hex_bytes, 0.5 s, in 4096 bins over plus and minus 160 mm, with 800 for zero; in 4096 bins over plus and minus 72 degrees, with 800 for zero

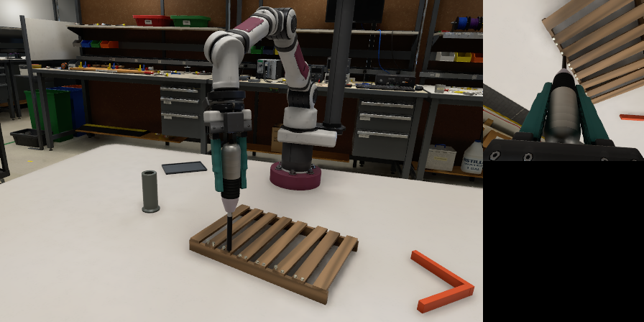R -12 247 623, 8 98 -17, 92 0 39, 36. Camera 428, 1 31 95, 100 -3 0

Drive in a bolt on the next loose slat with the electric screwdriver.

800800800800800800AD7
